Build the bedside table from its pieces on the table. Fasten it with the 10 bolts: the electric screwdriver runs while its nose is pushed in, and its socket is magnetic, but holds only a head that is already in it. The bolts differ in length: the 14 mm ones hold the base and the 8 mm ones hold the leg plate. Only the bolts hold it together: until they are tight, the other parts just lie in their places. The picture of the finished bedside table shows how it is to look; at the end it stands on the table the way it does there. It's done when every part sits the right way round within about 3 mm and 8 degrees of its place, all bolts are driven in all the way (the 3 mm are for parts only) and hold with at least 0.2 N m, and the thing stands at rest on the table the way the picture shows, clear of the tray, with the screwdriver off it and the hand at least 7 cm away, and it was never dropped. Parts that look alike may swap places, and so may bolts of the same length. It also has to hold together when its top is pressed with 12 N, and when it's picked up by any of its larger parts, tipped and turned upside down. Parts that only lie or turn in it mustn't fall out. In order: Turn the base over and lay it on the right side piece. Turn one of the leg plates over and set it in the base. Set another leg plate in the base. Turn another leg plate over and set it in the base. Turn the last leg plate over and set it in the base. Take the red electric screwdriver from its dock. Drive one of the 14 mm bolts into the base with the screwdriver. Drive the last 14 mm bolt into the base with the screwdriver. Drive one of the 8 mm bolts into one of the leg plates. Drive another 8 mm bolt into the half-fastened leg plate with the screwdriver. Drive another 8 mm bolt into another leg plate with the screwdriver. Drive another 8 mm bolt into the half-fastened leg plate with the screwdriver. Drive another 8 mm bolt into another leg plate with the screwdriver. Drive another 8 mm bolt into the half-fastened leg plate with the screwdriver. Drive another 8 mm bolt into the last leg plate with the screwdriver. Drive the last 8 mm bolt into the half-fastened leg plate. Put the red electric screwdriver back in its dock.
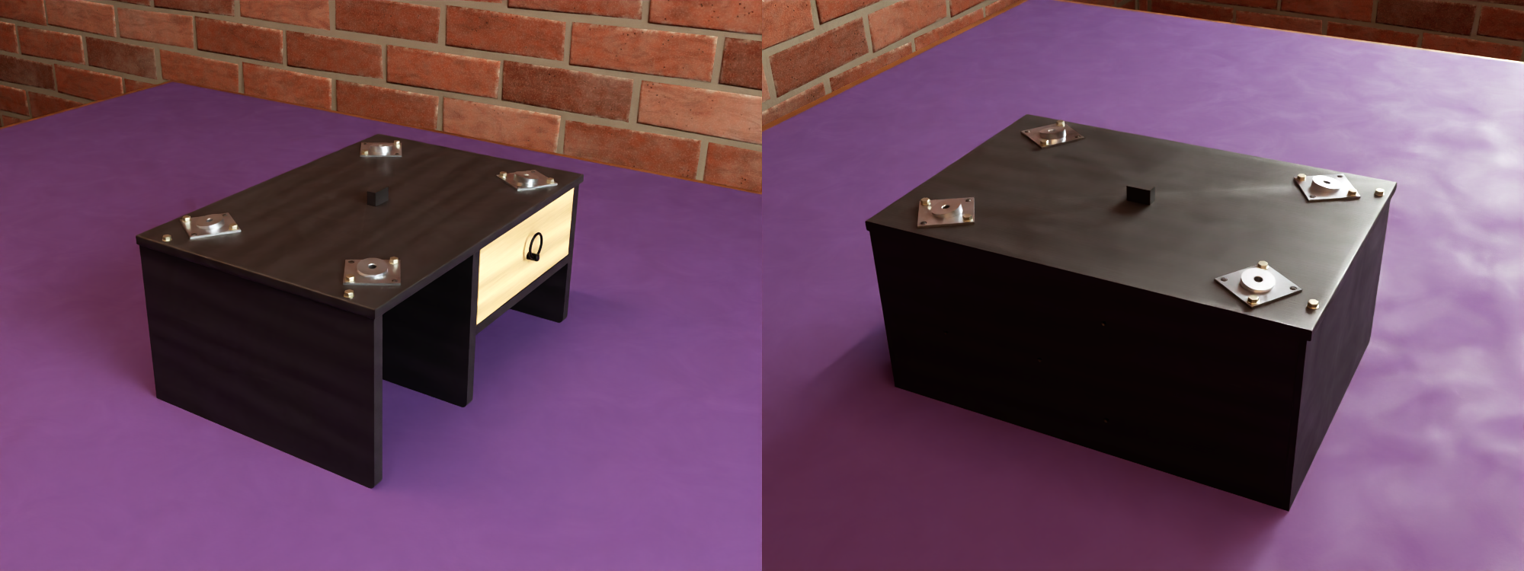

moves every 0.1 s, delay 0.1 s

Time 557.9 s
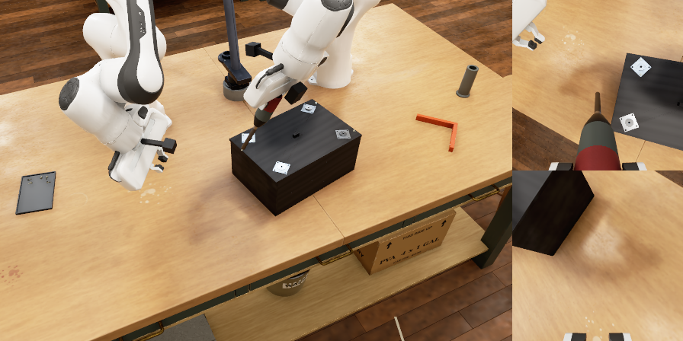C546 R440703452551585514472532409016e421586540 L506658456464592514562513578035e565607563

R447513488502508509500 L504507505501486489500
R447512491502509509500 L504508504501486489500
R448511493502509508500 L504508504500485490500
R447512496502508508500 L504507504500485490500
R446512499501508508500 L504507504499485490500
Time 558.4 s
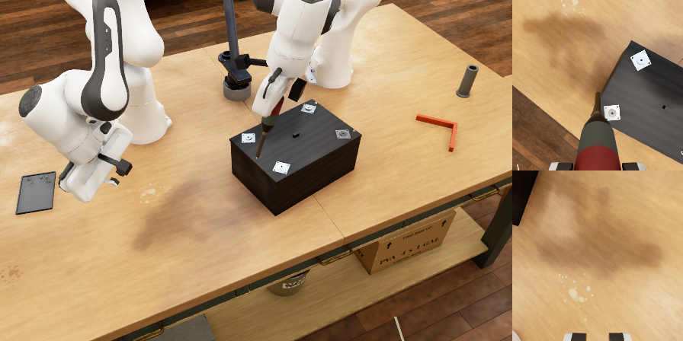C546 R410709446539591511453530417016e412586529 L509662459480598506537502593035e562603568

R447512503501508508500 L504508504499486490500
R446513506501508508500 L504507504498486491500
R447513509501508508500 L504507503499487492500
R449513512501508507500 L503505503499489494500
R450512514501509507500 L502504502499492495500
